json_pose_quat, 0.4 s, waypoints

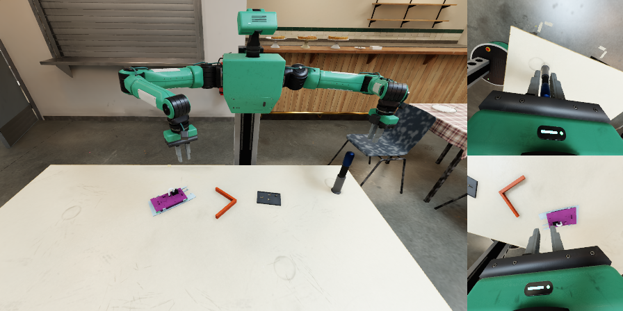R 611 -300 1033, 0 0 -100, 53 -85 0, 22. L 474 521 1046, 0 0 -100, 98 18 0, 20. Base. Camera 1297 -120 1510, -83 2 -56, 1 100 1
{"right": {"position": [0.611, -0.300, 1.033], "rotation": [0.000, 0.961, 0.276, 0.002], "gripper": 0.022}, "left": {"position": [0.474, 0.521, 1.046], "rotation": [0.001, 0.641, 0.768, 0.000], "gripper": 0.020}, "base": [0.000, 0.000, 0.000]}

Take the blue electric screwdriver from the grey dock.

{"right": {"position": [0.611, -0.299, 1.033], "rotation": [0.001, 0.961, 0.275, 0.002]}, "left": {"position": [0.474, 0.522, 1.045]}, "base": [0.000, 0.110, -0.001]}
